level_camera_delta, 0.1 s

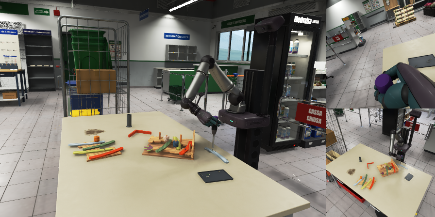R 351 383 1340, 83 55 12, 13 3 -99, 0, tips 16 42 122, 23 55 125, 6 57 124, -10 43 56, -22 42 51. Base. Camera 573, 1 22 98, 100 -3 0

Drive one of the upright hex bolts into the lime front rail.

R499505501500500500500t498507498i499496499m500497499r499499501l500500500
